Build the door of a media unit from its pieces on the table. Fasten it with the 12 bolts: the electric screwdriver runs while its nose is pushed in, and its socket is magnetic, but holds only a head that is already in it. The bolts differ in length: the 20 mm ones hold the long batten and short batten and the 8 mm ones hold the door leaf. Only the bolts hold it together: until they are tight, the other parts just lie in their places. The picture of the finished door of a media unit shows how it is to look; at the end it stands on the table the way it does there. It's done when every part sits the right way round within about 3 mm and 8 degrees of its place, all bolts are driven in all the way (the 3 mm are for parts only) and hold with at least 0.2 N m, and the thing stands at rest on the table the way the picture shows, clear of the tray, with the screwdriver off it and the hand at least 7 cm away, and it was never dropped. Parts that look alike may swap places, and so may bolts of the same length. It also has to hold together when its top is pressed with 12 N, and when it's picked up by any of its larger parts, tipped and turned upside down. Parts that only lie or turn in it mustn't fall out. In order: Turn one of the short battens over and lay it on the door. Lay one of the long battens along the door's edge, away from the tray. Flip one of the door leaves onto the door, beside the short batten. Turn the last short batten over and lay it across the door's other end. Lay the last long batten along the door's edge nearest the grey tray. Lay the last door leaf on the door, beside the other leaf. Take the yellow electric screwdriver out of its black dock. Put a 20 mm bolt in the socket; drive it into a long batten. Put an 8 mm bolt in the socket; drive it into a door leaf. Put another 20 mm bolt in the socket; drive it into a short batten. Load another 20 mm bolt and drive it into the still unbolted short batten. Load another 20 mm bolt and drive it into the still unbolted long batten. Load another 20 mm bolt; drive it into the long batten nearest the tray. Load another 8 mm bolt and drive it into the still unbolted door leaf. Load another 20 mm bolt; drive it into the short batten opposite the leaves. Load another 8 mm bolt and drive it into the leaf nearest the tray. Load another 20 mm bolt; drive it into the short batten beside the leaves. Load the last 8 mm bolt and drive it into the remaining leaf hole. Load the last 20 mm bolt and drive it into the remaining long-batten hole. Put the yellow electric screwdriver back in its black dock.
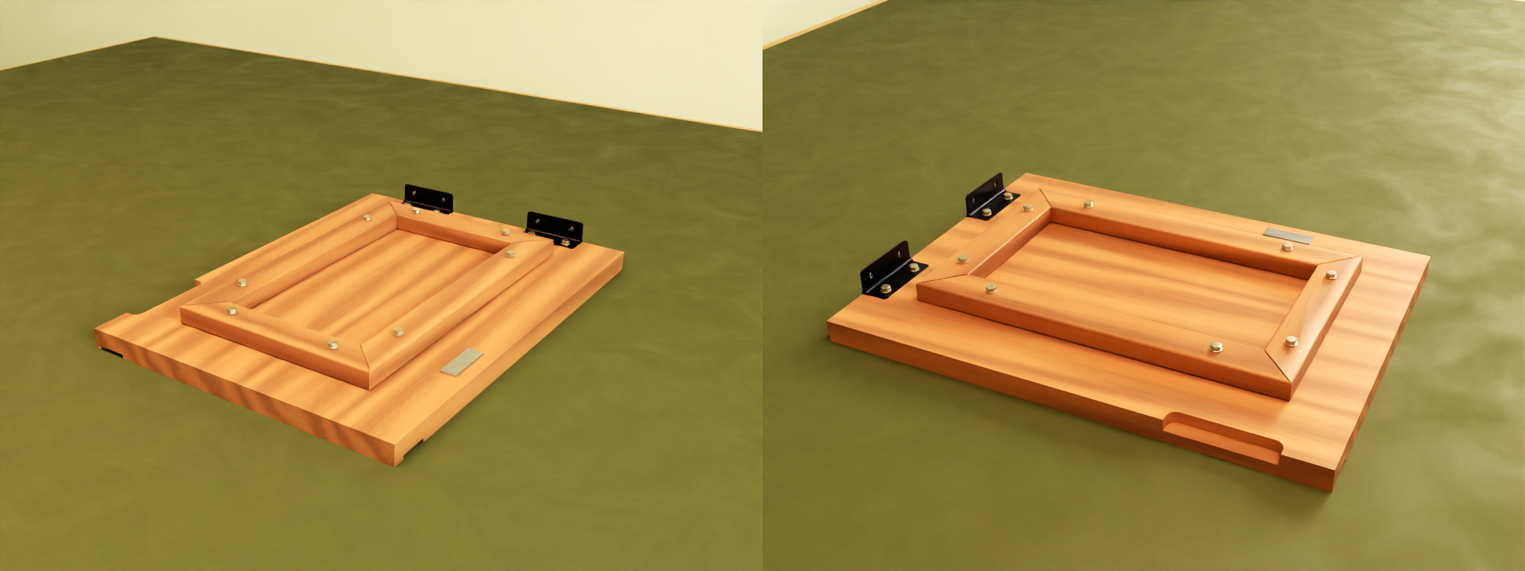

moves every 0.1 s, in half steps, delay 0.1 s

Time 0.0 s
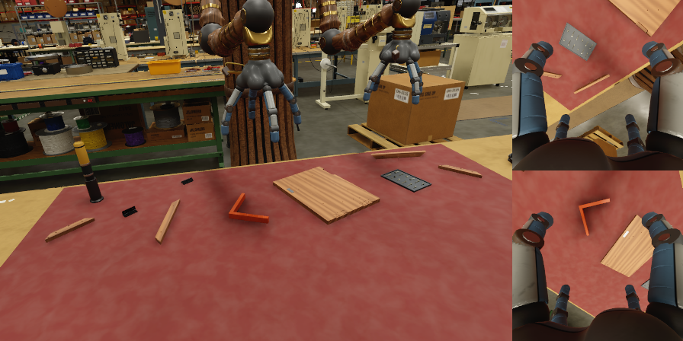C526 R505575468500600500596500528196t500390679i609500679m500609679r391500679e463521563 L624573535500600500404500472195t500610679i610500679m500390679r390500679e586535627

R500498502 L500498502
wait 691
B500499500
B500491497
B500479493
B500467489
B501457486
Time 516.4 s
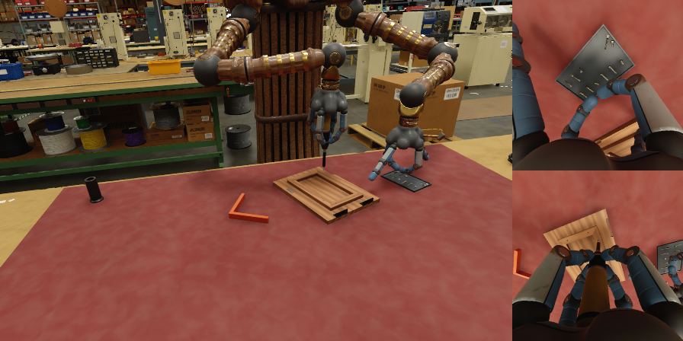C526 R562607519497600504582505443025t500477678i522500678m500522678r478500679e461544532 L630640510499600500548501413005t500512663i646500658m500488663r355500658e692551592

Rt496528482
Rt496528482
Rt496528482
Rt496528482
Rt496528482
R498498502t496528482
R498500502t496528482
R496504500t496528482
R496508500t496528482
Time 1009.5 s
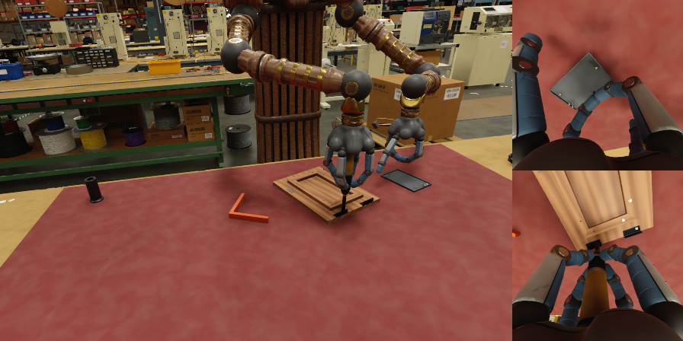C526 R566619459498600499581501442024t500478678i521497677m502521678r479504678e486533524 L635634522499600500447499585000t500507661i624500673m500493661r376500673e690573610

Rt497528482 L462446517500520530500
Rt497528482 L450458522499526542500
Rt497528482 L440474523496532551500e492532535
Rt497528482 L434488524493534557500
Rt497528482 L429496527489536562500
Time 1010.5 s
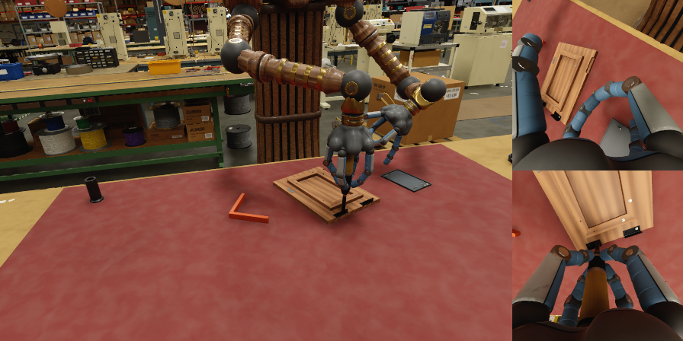C526 R566619459498600499581500442024t500478678i521497677m502521678r479504678e486533524 L603619533425566507504494600000t500507661i624500673m500493661r376500673e679592628

Rt497528482 L481496506496506515500
Rt497528482 L490498503
Rt497528482
Rt497528482
Rt497528482
Rt497528482
Rt497526484i478506488m494472483r541487469
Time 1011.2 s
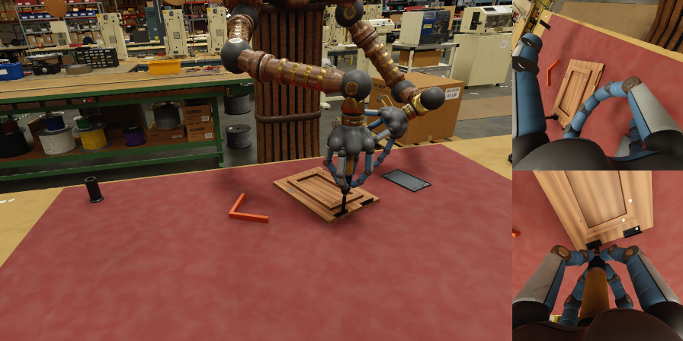C526 R566619459498600499581500442024t500478678i521497677m502521678r479504678e486533524 L599618534418556509510499600000t500507661i624500673m500493661r376500673e675595630

Rt497521488i486506493m493480489r533488477
Rt498515492i493505497m492487493r525490485
Rt499511494i495505498m494490495r519491489
Rt499509496i497504499m495492496r516492492
Rt499507497i498503499m496494497r513493494
Rt499506497m496495498r511494495
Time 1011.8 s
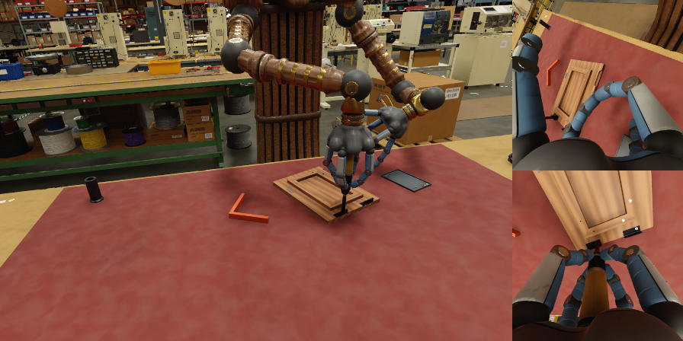C526 R566619459498600499581500442026t500477678i522498678m502522678r478504678e486533524 L599618534418556509510499600000t500507661i624500673m500493661r376500673e675595630

Rt499505498i499503500m497496499r509494496
Rm497497499r508494497
Rt500504498i499502500m497498499r507495497
Rt500504499r507495498
Rt500509496i490500495m497490495r514495493
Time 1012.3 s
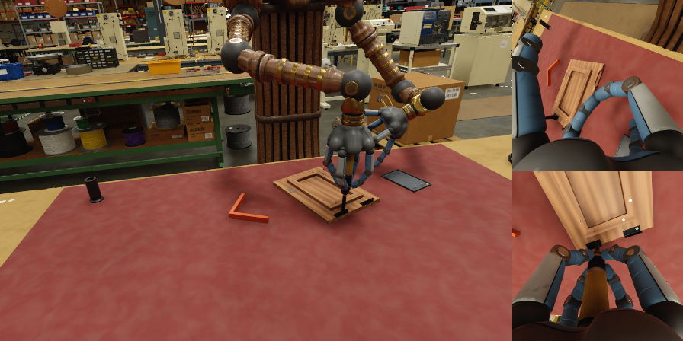C526 R566619459498600498581500442027t500476679i524499678m502523678r477504679e486533524 L599618534418556509510499600000t500507661i624500673m500493661r376500673e675595630

Rt500518490i477500487m498477487r527495485 Lm501502499
Rt499527484i466500477m498465477r539495474
Rt499528483i465500476m498464476r540495472
hold
Rm497465476
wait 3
Ri466500476
Rt499527483
Rt499527483
hold
R497510504i466499476
R487502506501500490500
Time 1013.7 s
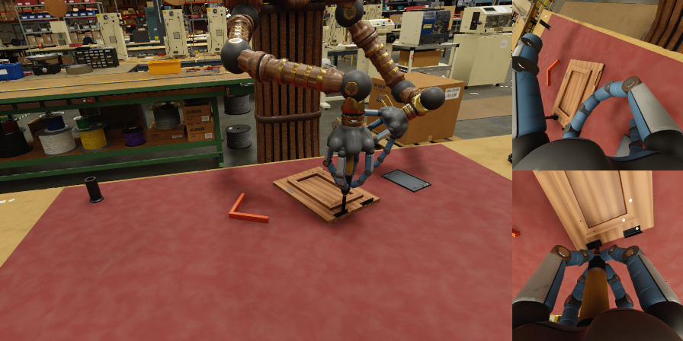C526 R566620459498600498581500442024t500477678i522498677m502521677r479504678e486533524 L599618534418556509510499600000t500507662i624500673m500493662r376500673e675595630

R475494507500500480500
R464496506499500472500
R460502505498500468500 Lm500502498
R461504507498500468500
R461506507498500468500e422544536
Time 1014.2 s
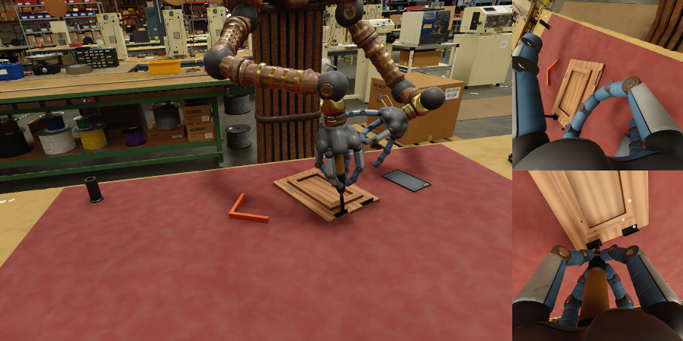C526 R561619459517599497580485442024t500478678i522498677m503521677r479505678e469539528 L599618534418556509510499600000t500507662i624500673m500493662r376500673e675595630

R464506506498500470500
R470504506499500476500t499527483m496465477
R481498506498500484500t499527483i465500476
R493492505499500492500m496466477
R506480501r539493472
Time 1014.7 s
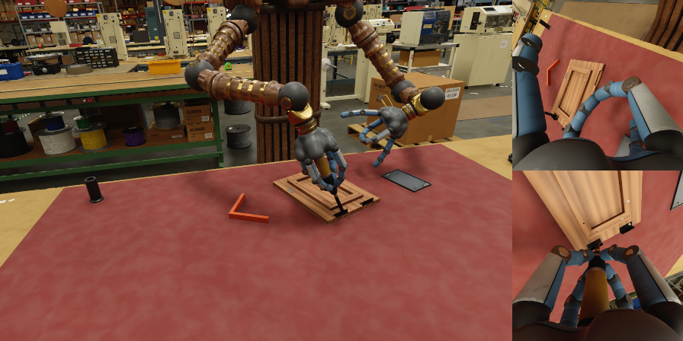C526 R553620460540591494574464443024t500477678i522497677m503521678r479505678e451549537 L598618534418556509510499600000t500507661i624500673m500493661r376500673e675595630

R514472498
R512478501m495466477
R504490502 Lm500502499
R498496502t499528482
Rt499528482
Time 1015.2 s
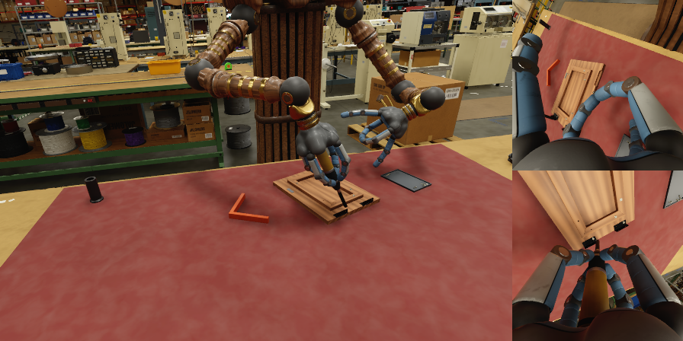C526 R556616460540591495574464443024t500477678i522497677m503521678r479505678e452548536 L599618534418556509510499600000t500507661i624500673m500493661r376500673e675595630

Rt499528482
Rt499528482
Rt499528482
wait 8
Ri466500476
hold
Rm495467477r539492471
hold
Rm495467478
hold
hold
hold
hold
hold
Rm494467478r540492471 Lm499502498
hold
Rr539492472
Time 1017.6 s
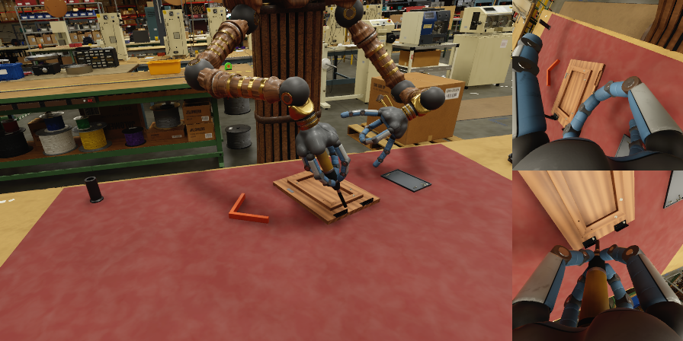C526 R556616459540591495574464443024t500477678i522497677m503521678r479504678e452548536 L599618534418556509510499600000t500507662i624500673m500493662r376500673e675595630

hold
hold
Ri466500477
hold
Lm500502499
hold
Rm494468479
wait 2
R498494502
R498488504 L498498502504504500500
R499480506 L498498502506510499500
R496472519500500498500e488492501 L498498500508514499500
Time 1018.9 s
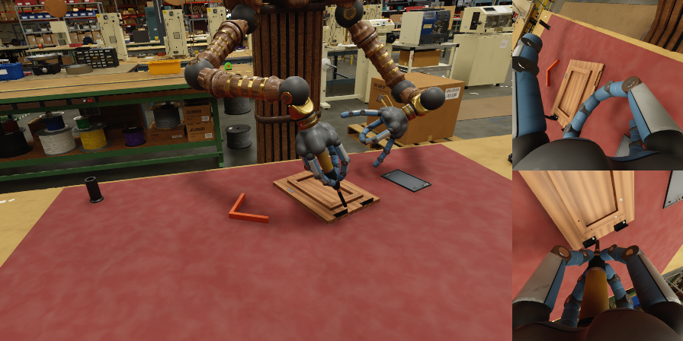C526 R556615460540591495574464443024t500477678i522497677m503521678r479504678e452547536 L598618534418556510511498599000t500507662i624500673m500493662r376500673e676594629

R494466537501502494500 L498500500510514499500
R489464560501504490500e453508526 L498500500510514499500
R483462579503506488500 L496498502508512499500
R481466593505508487500 L498498502504508500500
R484474603504506485500r539491472e437534558
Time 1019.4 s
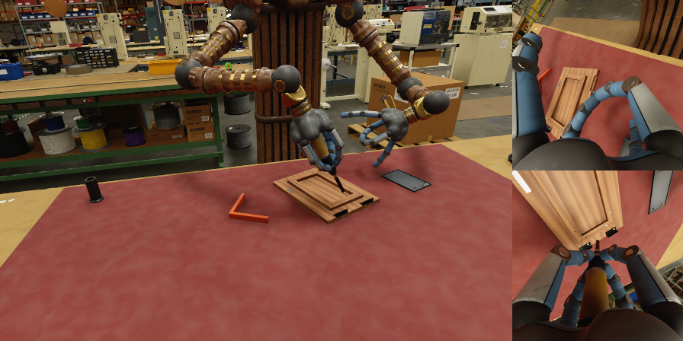C526 R554607471546589494569460440024t500477678i522497677m503521678r479504678e440549542 L598618534420555525523489597000t500507662i624500673m500493662r376500673e678589618

R485478607504506483500
R482478605504506485500
R482476603506506485500e448538571
R482476601506506485500 L498498502
R482474599506506483500e455536576
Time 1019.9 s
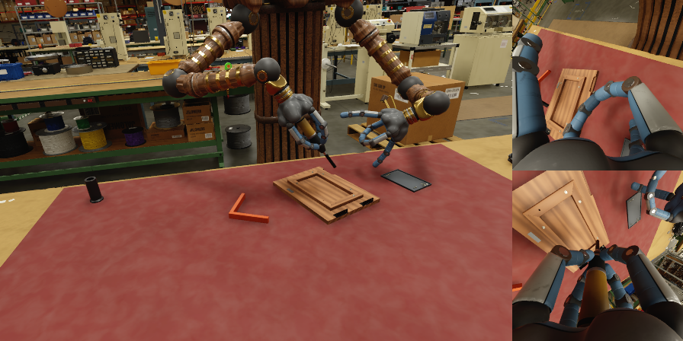C526 R549601499557582492559453434024t500477678i522497677m502521678r479504678e423559561 L598618534421555527524489596000t500507662i624500673m500493662r376500673e678588617

R484472599506506483500
R484472599506506485500
R486474600506506485500e470534586
R497476591507504487500
R516478579505502487500m495469480
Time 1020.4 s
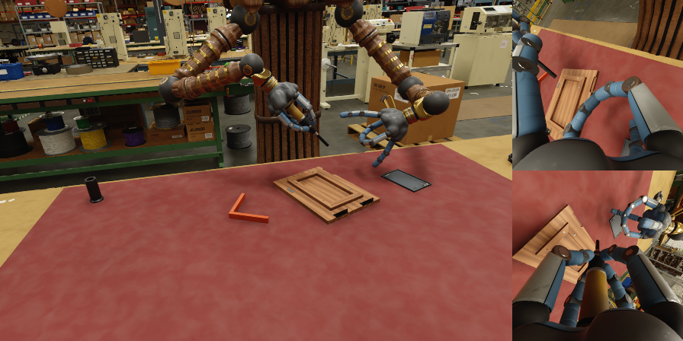C526 R545593528569572490545447428024t500477678i521497677m502521678r479504678e411571589 L598618535421555527524489596000t500507662i624500673m500493662r376500673e678588617

R539486558505502491500
R557492535503502496500
R570496516502500498500 Lt500498499
R575498505
R566496500
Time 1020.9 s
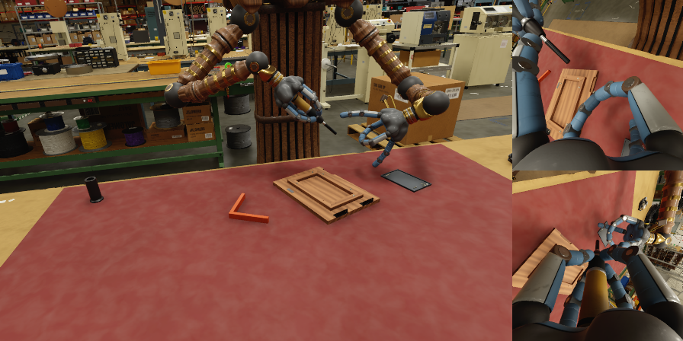C526 R556590538573568491541446426024t500477678i521497677m502521678r479504678e417577587 L598618534421555527524489596000t500507662i624500673m500493662r376500673e678588617

R552496500e541506455 Lm500503498
R534496500
R520496500
R508496501
Rm494469480
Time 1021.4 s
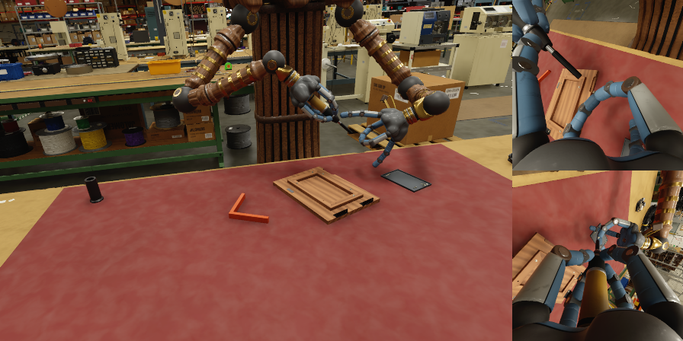C526 R569590538573568491541447426024t500477678i521497677m502521678r479504678e426579577 L598618535421555527525489596000t500507662i624500673m500493662r376500673e678588617

hold
Rt499529481
Rt499529481r540491471
Rt499529481
Rt499529481
Rt499529481
Rt499529481
Rt499529481
Rt499529481
Rt499529481
Rt499529481
Rt499529481
Rt499529481i467500478m494470481
Rt499529481
Rt499529481
Rt499529481
Rt499529481
Rt499529481
Rt499529481
Rt499529481
Rt499529481
Rt499529481i467499478
Rt499529481
Rt499529481
Rt499529481 L498496502
Rt499529481 L495492505500498500500i501500499m500502499r499500500
Rt499529481 L487486506498496500500t500499499i502500499r498500499
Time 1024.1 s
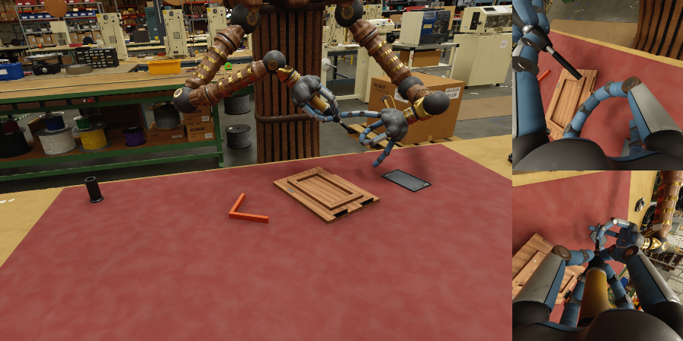C526 R570590537573568491541446426024t500477678i521497677m502521678r479504678e427579577 L598618535421555527524489596000t500507662i624500673m500493662r376500673e678588617

Rt499529481 L481480506496496500500i503500498r497500498
Rt499529481 L479478507496494500500i504500498r497500498
Rt499529481r540490471 L480478504496494500500r496500498
Rt499529481 L484482504i503500498m500501499
R500498502t499529481m495471482 L490488501i503500498r498500499
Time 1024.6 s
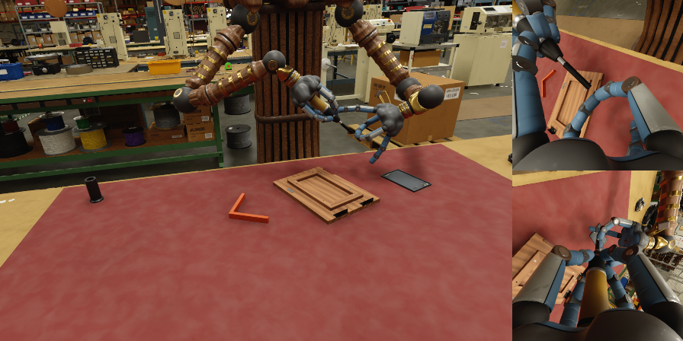C526 R570590537573568491541446426024t500477678i521497677m502521678r479504678e427579577 L593613535420556521520492598000t500507662i628500671m500493662r371500670e677590620

Rt499529481 L492494501r499500499
Rt499529481
Rt499529481 L496498502i502499499r499500499
Rt499529481 L496500502
Rt499529481 L496500502
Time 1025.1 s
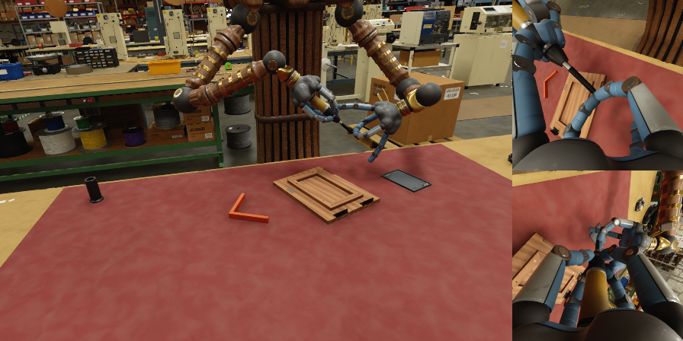C526 R570590537573568491541446426024t500477678i521497677m502521678r479504678e427579577 L592612535420555521520492598000t500507662i630501669m499493662r370500669e676590620

Rt499529481 L496498502r499500500
Rt499529481i468500478 L496498502
Rt499529481 L496498502502504500500
Rt499529481 L496496500506510499500
Rt499529481 L496496500510516499500m501501499e508470449
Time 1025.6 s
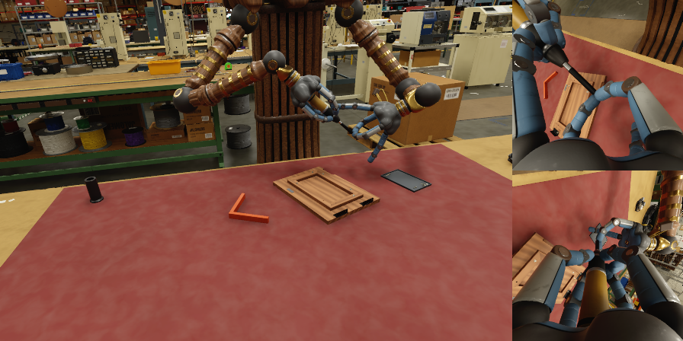C526 R570590537573568491541446426024t500477678i521497677m502521678r479504678e427579577 L591612535420555522521491597000t500507662i631500668m499493662r368500669e676590619

Rt499529481
Rt499529481 L498500502496494500500
Rt499529481 L499498506486480502500
Rt499529481 L499496510482472502500
Rt499529481 L499496506486476502500
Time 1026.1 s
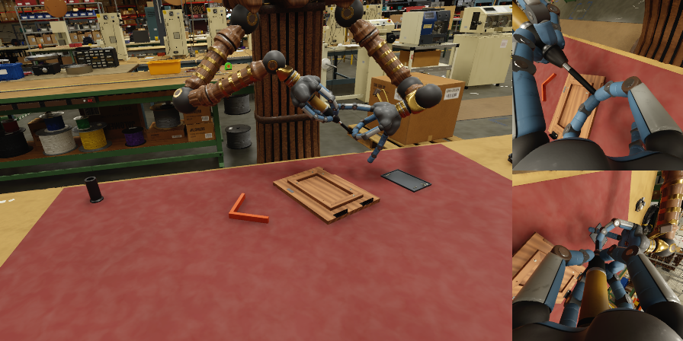C526 R569590537573568491541447426024t500477678i521497677m502521678r479504678e427579577 L591612535420555522521491597000t500507662i631500668m500493662r368500669e677590619

Rt499529481 L498498502496492500500
Rt499529481 L498500498504508500500
Rt499529481i468499479 L498500496508514499500
Rt499529481 L498498498508512499500
Rt499529481
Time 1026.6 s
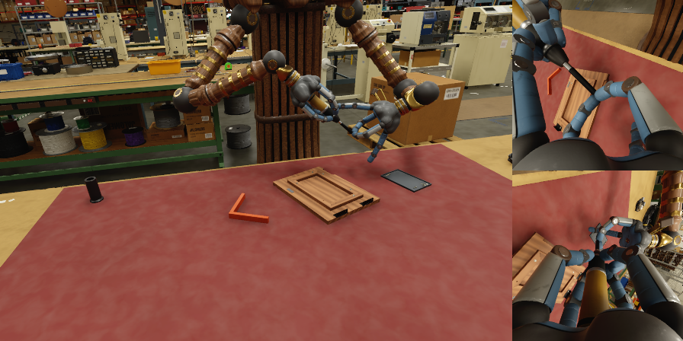C526 R569590537573568491541446426024t500477678i521497677m502521678r479504678e427579577 L591612535419556517517494598000t500507662i631500668m500493662r368500669e676592622

Rt499529481 L497496504502502500500
Rt499529481
Rt499529481
Rt499529481 L498498502
Rt499529481 Lt500499500
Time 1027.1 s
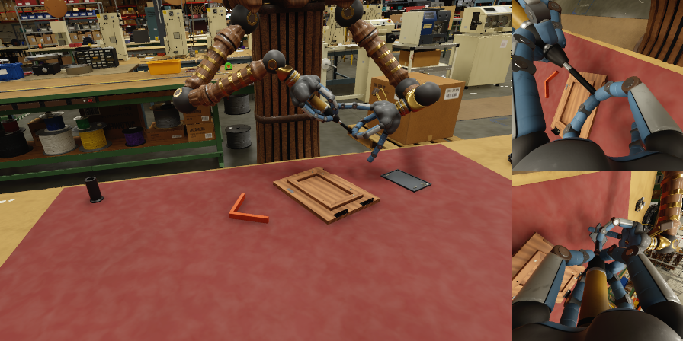C526 R569590537573568491540446426024t500477678i521497677m502521678r479504678e427579577 L591611535419556520519492598000t500507662i631500668m500493662r368500669e676591620

Rt499529481 Li501500500r499500499
Rt499529481 L498500504i501500499m501501500
Rt499529481m495472483 L500500504i502500499r498500498
Rt499529481 L502502502r498500498
Rt499529481 L508506501i502500498r498500498
Rt499529481 L516510500i501500499r498500499
